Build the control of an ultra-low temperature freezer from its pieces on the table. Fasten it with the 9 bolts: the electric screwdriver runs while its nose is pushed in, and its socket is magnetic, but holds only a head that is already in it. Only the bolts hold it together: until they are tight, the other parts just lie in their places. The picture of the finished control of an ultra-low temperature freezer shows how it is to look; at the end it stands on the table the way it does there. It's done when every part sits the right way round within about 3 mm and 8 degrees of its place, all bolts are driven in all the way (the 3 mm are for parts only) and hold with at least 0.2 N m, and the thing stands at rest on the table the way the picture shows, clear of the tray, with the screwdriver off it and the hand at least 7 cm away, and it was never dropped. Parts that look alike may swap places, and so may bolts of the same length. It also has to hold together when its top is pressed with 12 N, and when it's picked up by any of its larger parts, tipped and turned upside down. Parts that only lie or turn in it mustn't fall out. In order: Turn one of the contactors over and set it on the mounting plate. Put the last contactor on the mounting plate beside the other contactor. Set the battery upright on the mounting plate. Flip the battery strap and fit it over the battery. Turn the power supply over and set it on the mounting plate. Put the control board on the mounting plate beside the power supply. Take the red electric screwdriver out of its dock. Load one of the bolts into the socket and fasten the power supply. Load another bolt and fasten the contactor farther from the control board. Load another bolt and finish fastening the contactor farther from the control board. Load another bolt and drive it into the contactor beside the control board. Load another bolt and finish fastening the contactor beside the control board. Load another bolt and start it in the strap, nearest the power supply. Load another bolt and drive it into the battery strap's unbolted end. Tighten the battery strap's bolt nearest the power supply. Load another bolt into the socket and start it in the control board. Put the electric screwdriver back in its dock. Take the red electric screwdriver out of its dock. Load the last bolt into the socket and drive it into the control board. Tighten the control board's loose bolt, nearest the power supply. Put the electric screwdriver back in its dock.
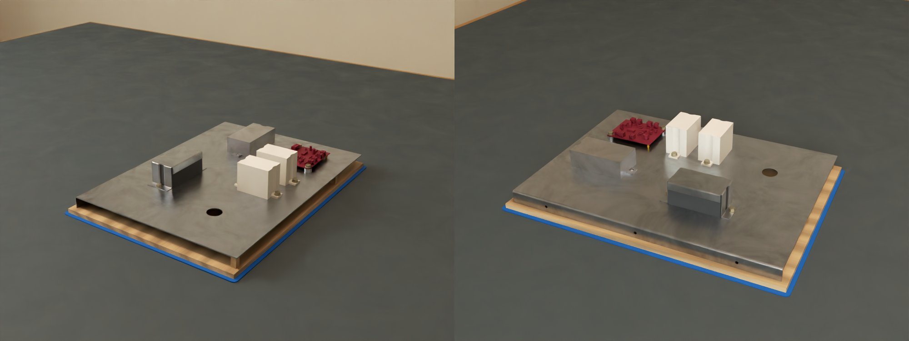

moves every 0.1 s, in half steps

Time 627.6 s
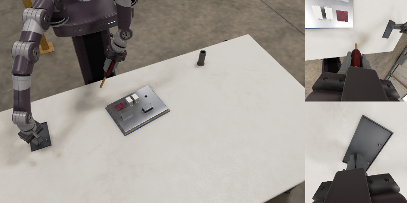C553 R363797412493600505555500583008e374691459 L449749490458589479419454463030e473631522

R501512504500516500500
R501508504498506500500
R501506504
hold
R500500502500500500503
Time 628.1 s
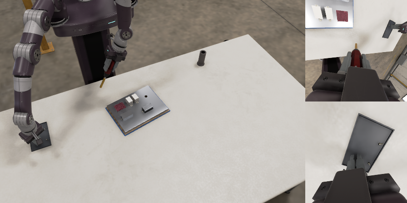C553 R363799412493600505559500581008e373694460 L449749490458589479419454463030e473631522

R500500502500500500503
R500500502500500500497
hold
hold
hold
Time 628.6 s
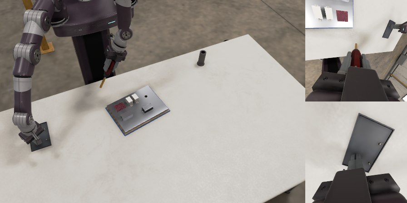C553 R363799412493600505559500581003e373695460 L449749490458589479419454463030e473631522

R501500504500500502495
hold
hold
hold
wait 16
R501492504
